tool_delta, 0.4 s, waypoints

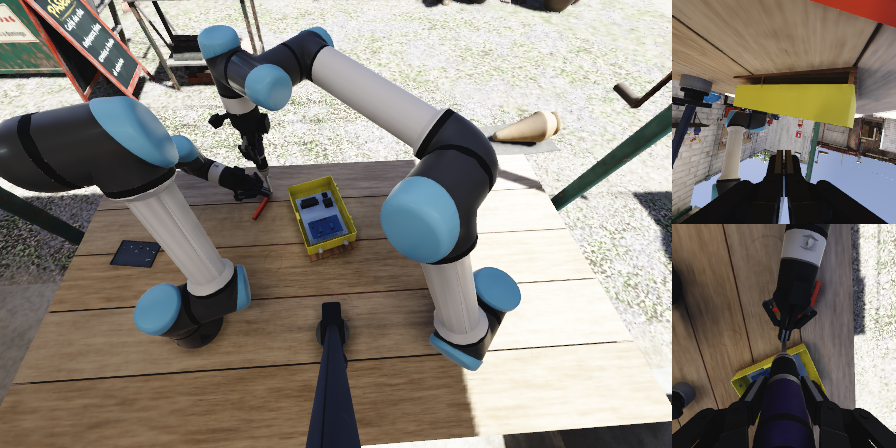R -225 525 538, 0 100 -1, 9 1 100, 44. L -249 714 540, 93 24 -28, 24 18 95, 2. Camera 847, 0 87 50, 100 0 0

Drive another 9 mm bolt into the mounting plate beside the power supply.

R500498500499500500490 L500502499495499521498
